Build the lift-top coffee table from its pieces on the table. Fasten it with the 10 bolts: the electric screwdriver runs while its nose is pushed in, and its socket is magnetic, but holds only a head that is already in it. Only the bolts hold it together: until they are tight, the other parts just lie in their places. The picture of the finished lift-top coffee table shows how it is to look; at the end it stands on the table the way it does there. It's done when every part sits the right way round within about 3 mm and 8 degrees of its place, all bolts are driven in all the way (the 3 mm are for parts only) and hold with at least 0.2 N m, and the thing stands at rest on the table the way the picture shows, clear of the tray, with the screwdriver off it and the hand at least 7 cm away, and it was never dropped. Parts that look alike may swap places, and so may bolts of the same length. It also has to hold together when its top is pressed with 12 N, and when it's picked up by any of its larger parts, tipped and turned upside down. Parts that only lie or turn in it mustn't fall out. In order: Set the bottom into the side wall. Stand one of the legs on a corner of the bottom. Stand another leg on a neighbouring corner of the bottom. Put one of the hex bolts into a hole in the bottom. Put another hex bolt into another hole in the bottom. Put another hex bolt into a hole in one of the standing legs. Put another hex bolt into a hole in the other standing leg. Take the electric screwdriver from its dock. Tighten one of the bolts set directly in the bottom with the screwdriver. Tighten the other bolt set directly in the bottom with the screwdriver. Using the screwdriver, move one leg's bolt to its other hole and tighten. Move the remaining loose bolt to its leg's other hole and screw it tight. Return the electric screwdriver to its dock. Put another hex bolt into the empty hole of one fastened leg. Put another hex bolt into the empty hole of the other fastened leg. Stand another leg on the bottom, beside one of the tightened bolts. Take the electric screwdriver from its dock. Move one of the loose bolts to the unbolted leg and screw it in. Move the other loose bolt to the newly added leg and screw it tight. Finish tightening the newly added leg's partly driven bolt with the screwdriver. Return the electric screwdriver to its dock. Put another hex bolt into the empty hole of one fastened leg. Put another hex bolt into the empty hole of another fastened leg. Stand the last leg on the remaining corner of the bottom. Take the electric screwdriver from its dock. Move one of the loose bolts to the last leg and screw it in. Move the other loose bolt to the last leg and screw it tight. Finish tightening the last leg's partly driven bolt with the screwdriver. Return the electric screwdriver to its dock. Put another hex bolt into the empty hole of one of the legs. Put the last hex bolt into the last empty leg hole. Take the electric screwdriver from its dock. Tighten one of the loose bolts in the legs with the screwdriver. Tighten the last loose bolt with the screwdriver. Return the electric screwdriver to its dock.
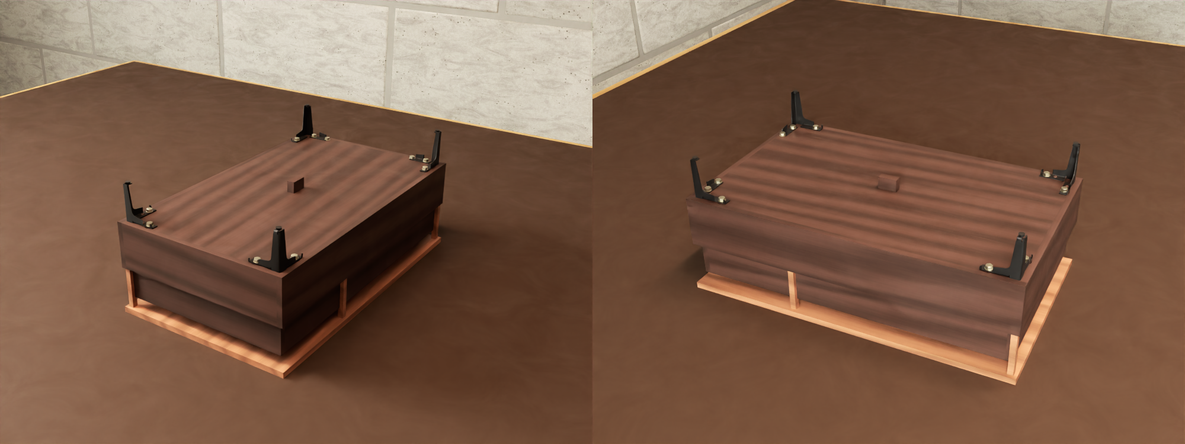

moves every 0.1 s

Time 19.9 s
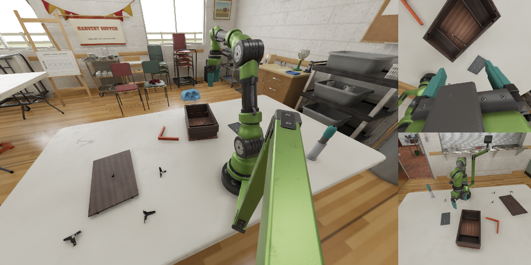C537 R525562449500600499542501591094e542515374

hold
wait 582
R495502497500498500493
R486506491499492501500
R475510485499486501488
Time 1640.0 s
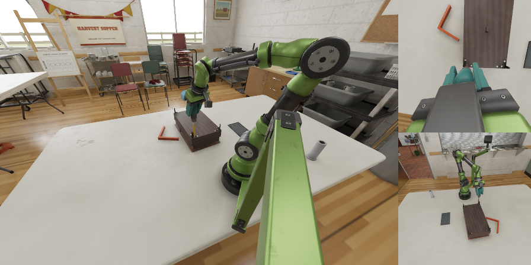C537 R496580395477593530579500561039e569512331

hold
R500498500
R500497500
hold
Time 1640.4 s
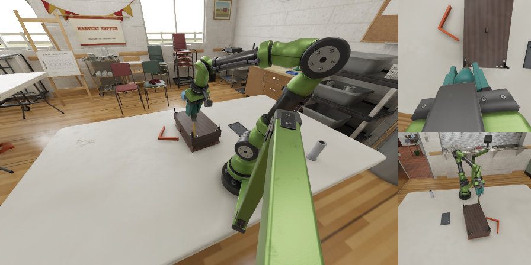C537 R496580395477593530579500561039e570512331

R500498500
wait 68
R500499500
R500492501
R500482501
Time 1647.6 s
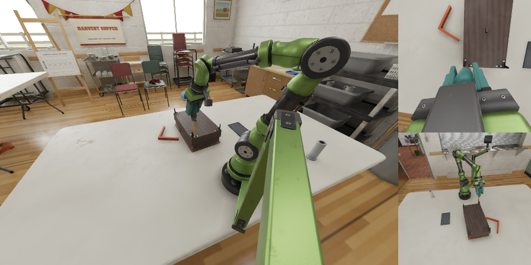C537 R496579395477593530579500561039e570512331

R497480506500501500500
R493485512501502500500
R491494516501502500500
R492502516499502500500
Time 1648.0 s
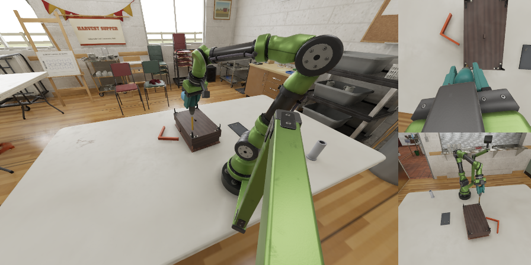C537 R493572400478592531581500559039e566511333

R495505511
hold
R500500501
hold
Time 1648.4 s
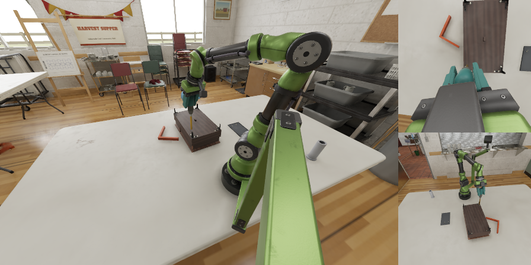C537 R492574403478593530581501558039e564510335

hold
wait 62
R500502497
R499505495
R498507493
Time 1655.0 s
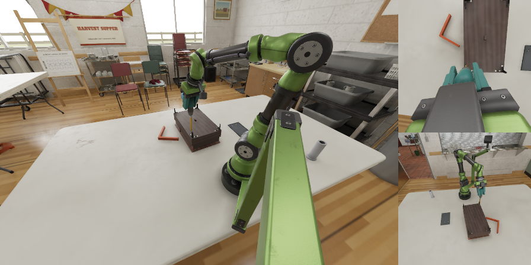C537 R492575401478593530581501558039e564510335

R498508493
R499508495
R500507497
R500505499
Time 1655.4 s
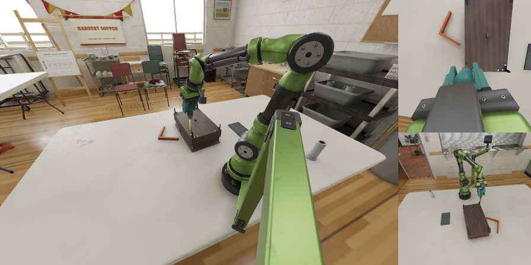C537 R491579399478593530581501558039e564511335

hold
R500500500
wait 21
R500500500
R500502500
R500503500
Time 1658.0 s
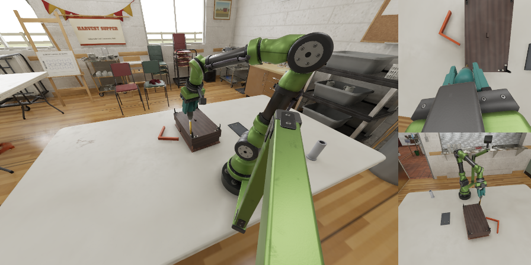C537 R491579399478593530581501558039e564511335

R500503500
R500503500
R500503500
R501504499
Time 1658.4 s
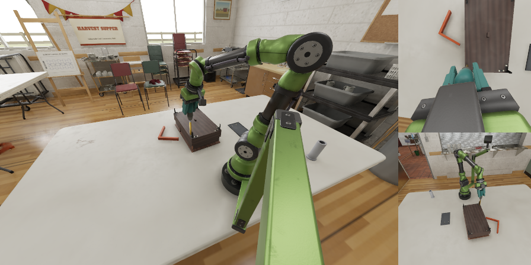C537 R491580399478593530581501558039e564510335

hold
hold
hold
hold
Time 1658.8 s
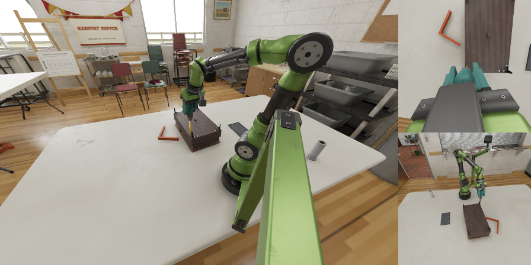C537 R491581399477593530581501558039e564511335

hold
hold
R500504500
hold
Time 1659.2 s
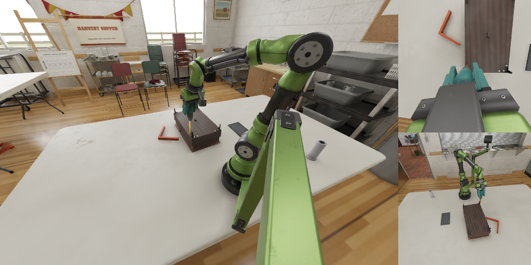C537 R491581399477593530581501558039e564510335

hold
R501503499
hold
hold
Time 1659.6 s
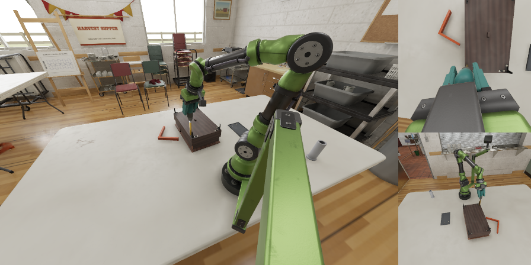C537 R491581399477593530581501558039e564510335

hold
hold
R500503500
hold
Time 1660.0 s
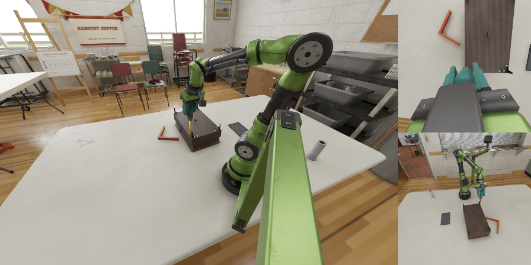C537 R491581399477593530581501558039e564510335

R501503500
hold
R501504499
hold
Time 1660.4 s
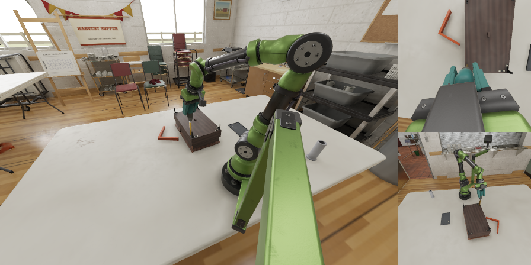C537 R491581399477593530581501558039e564510335

hold
hold
hold
hold
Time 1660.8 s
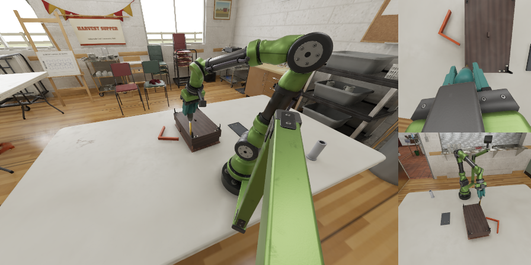C537 R491581399477593530581501558039e564510335

hold
hold
hold
hold
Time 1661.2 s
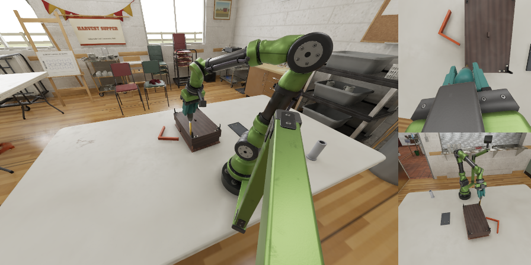C537 R491582399477593530581501558039e564510335

hold
hold
hold
hold
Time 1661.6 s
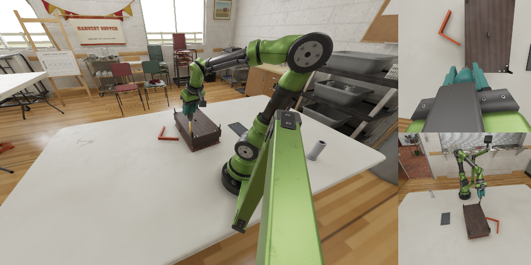C537 R491582399477593530581501558039e564510335

hold
hold
hold
hold
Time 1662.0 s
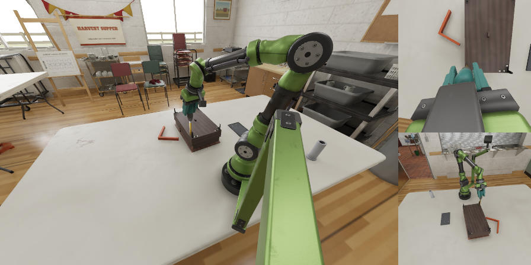C537 R491582399477593530581501558039e564510335

hold
hold
hold
hold
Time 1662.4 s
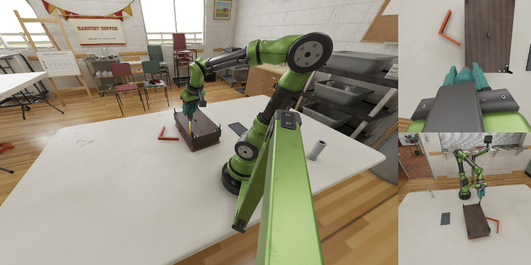C537 R491582399477593530581501558039e564510335

hold
hold
hold
hold
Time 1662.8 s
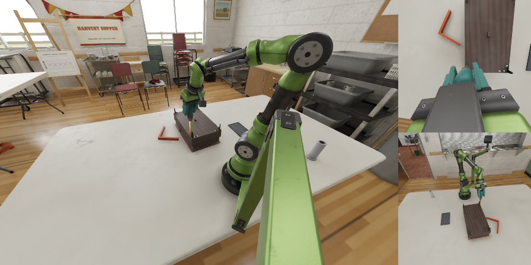C537 R491582399477593530581501558039e564510335

hold
hold
hold
hold
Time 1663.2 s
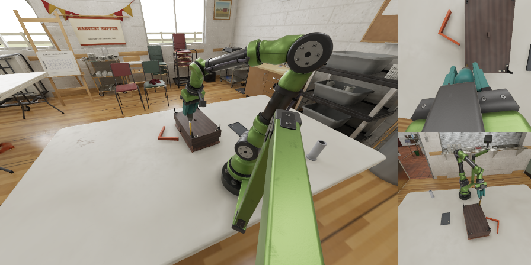C537 R491582399477593530581501558039e564510335

hold
hold
hold
hold
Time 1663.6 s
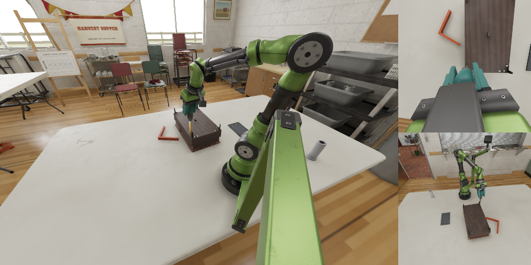C537 R491582399477593530581501558039e564510335

hold
hold
R500504500
hold
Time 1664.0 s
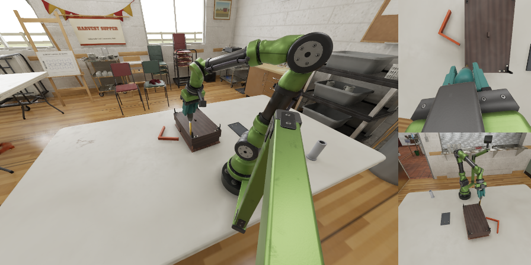C537 R491582399477593530581501558039e564510335

hold
R501502499
hold
R501504500
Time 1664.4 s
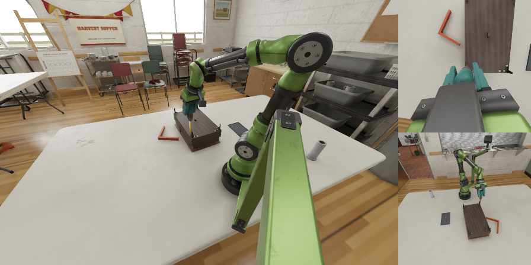C537 R491582399477593530581501558039e564510335

hold
hold
hold
hold
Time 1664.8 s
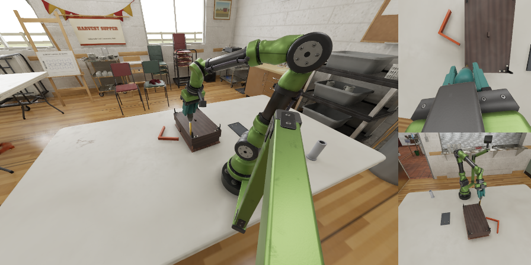C537 R491582399477593530581501558039e564510335

hold
R500504499
hold
hold
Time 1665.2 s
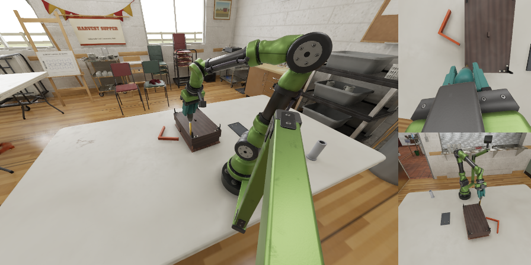C537 R491582399478593531581500558039e563510335

hold
hold
hold
hold
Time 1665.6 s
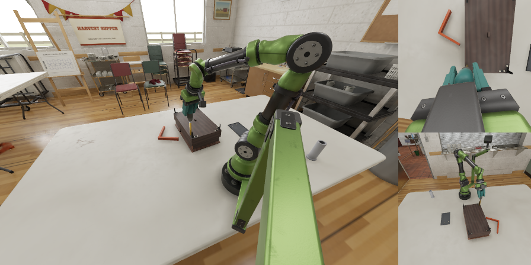C537 R491582399478593530581500559039e564510335

hold
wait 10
R501501500
R501500499
R500500499499497500500
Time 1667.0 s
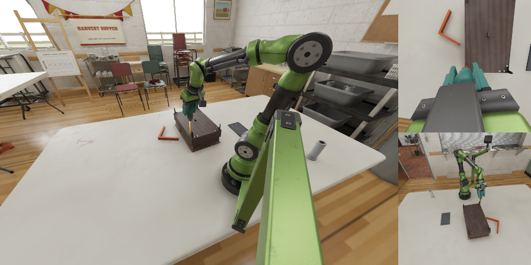C537 R491582399477593530581501558039e564510335

R500500499500494499500
R500499500
R501498500499501500500
hold
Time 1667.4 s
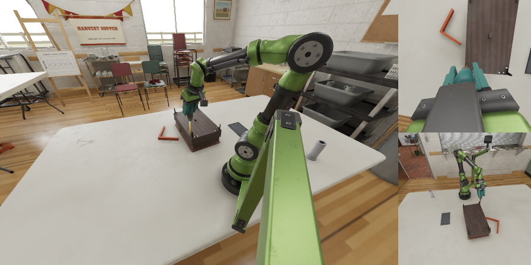C537 R491581399476593529579501562039e564511335

R500497500
R500496500
R500495499
R500496499
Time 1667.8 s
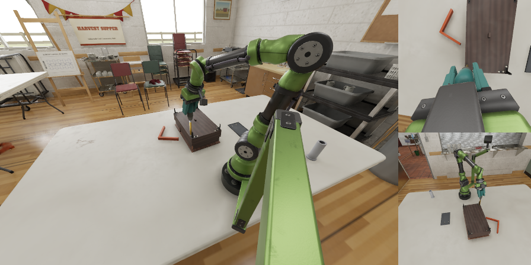C537 R491580399477593529579501561039e564511335

R500496500
hold
hold
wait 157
R500493500
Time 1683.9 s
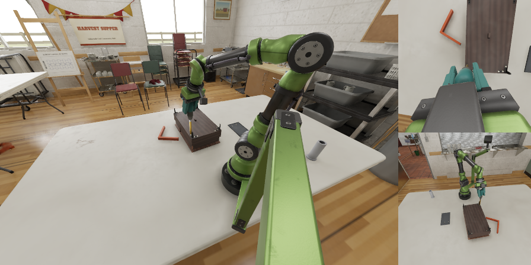C537 R491580399477593529579501561039e564511335

R500483499
R506476502501501500500
R517475506503502500500
R530476511506503500500
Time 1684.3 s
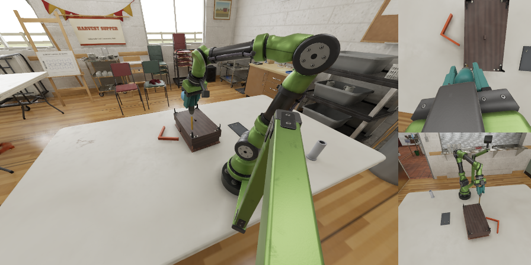C537 R493572400477592530580500560039e567511333

R539478514508504500500
R545480514509505499500
R548482513508505499500
R549484512507506499500
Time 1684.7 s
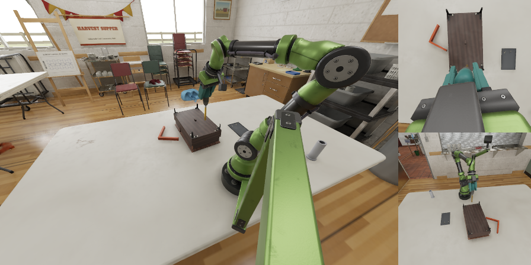C537 R513562406480588543584493554039e577516323

R550487512507507499500
R552489511507507499500
R553490509506507498500
R552491506505508498500
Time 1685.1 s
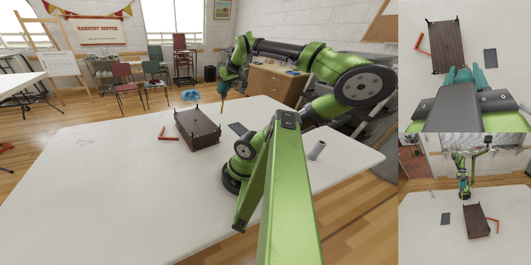C537 R535557410486583554588487545039e583523314

R551493504504508499500
R552495503503508499500
R553496502503508499500
R553498501502509499500
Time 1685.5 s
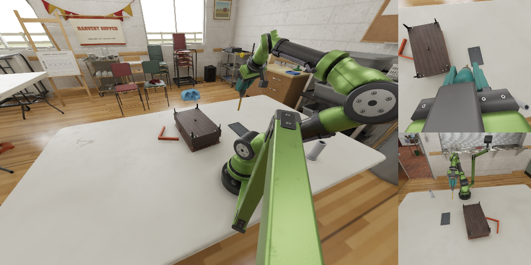C537 R558555411493580559593484533039e585528306

R553499500501509500500
R553500498501509500500
R552502495500509500500
R551503492500509500500
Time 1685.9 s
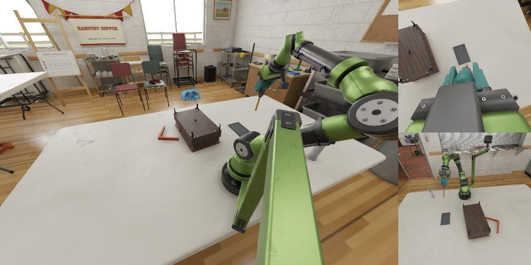C537 R580556410501580560596484521039e585532301

R551503491499509500500
R551504490498509501500
R550504488498508501500
R550505486497508501500
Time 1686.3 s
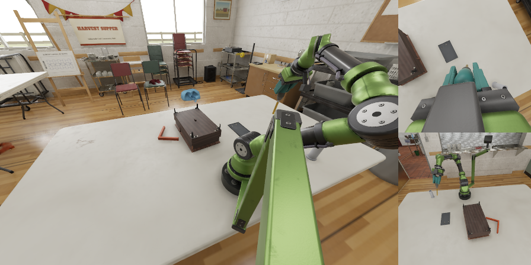C537 R602557406507581558599486509039e584533299

R549507485497509502500
R548508483496509502500
R548509481496508503500e506501504
R547511480495508503500
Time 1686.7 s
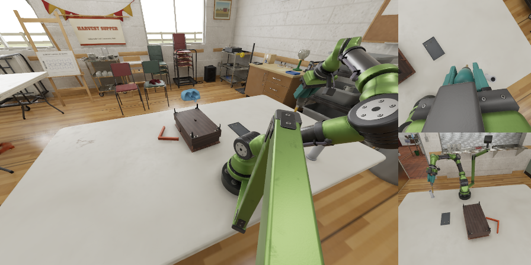C537 R624561398510585552599490497039e585533300

R546512479495508503500
R544513478495507504500
R543516476495507504500
R541517477494507504500e514504508
